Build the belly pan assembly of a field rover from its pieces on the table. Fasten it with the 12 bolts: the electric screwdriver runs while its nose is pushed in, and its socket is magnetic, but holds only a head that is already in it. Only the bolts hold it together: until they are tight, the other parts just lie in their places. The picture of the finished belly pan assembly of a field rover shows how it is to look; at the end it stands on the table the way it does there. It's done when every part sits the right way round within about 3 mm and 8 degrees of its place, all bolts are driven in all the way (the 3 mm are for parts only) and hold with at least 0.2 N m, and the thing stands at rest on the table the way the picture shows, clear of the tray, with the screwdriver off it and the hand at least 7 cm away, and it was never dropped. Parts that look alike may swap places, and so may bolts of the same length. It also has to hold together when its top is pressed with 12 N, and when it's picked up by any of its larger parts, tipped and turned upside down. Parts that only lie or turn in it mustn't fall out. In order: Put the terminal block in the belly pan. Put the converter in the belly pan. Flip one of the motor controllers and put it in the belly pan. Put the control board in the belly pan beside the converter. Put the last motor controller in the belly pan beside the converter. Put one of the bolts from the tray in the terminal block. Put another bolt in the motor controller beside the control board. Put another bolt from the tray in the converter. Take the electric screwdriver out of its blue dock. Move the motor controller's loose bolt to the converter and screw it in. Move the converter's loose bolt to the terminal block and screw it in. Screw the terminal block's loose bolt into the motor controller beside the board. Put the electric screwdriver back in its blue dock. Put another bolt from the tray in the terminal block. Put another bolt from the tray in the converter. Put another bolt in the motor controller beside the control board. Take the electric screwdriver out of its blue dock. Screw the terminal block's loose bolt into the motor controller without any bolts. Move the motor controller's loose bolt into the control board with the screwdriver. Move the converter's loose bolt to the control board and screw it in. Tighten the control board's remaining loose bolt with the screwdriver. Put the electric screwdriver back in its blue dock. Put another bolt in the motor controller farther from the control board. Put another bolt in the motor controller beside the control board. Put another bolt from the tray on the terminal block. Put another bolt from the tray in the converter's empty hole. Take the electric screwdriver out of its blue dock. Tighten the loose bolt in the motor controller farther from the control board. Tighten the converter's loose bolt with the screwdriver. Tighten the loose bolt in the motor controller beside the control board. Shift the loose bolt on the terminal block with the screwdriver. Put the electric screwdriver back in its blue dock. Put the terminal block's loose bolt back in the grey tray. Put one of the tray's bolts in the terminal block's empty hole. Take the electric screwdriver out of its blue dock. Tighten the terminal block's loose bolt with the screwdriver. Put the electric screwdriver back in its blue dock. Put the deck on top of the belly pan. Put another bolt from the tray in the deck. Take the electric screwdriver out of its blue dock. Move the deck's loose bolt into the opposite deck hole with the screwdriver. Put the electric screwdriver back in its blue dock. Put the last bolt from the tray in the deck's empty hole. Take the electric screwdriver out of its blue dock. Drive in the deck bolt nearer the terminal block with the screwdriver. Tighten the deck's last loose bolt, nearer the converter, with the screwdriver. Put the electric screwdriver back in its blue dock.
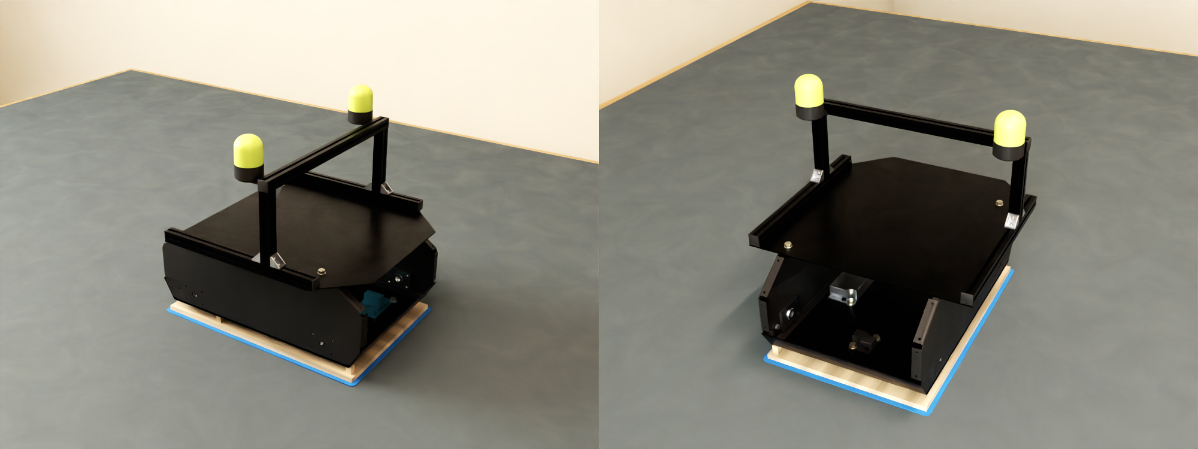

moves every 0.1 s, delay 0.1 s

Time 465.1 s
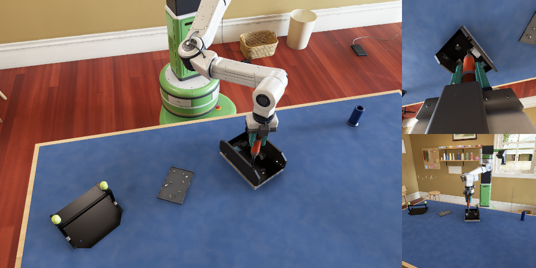C548 R553720434499600501401499490030e497671497

R499503500
R499501500
R500500500
hold
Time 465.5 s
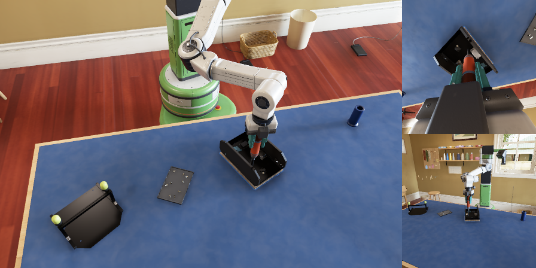C548 R553721434499600501401499490030e497671497

hold
hold
hold
hold
hold
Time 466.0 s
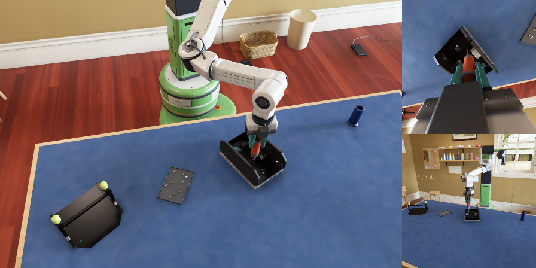C548 R553721434499600501401499490030e497671497

R500500501
hold
hold
hold
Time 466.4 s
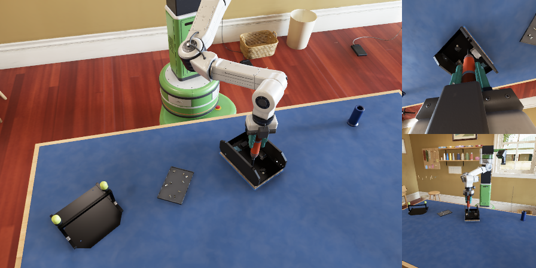C548 R553721434499600501401499490030e497671497

hold
hold
hold
hold
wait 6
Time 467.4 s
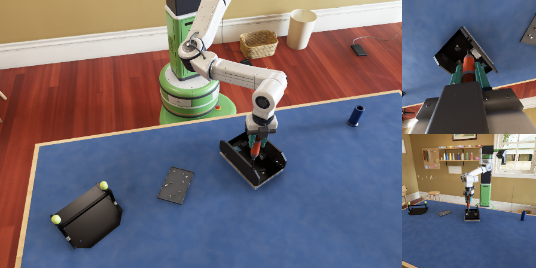C548 R553721434499600501401499490030e497671497

hold
hold
R500497500
R499493500
R497491501
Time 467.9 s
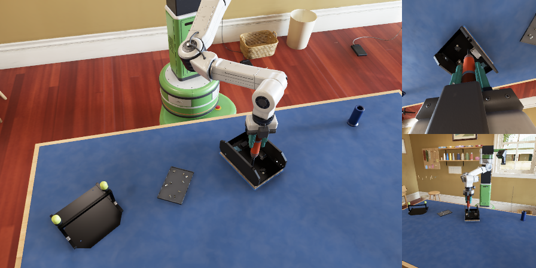C548 R553720434499600502401499490030e497671497

R495492503
R495497504
R496501505
R497503504
